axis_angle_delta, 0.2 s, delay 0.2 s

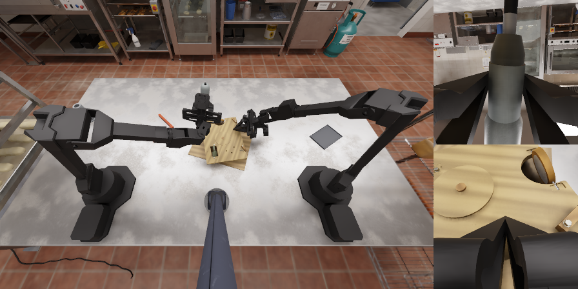R 345 -97 808, 8 74 -67, 99 -12 0, 0. L 375 52 966, 99 -5 -15, 7 99 11, 29. Head 0 60. Camera -93 0 1412, 50 0 -87, 0 -100 0

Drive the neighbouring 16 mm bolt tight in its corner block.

right position: 0.0 0.0 0.0; rotation: 0.67 0.72 -0.17 0.1
left position: 0.1 -0.1 -0.1; rotation: 0.37 -0.03 -0.93 0.8; gripper: 1.9
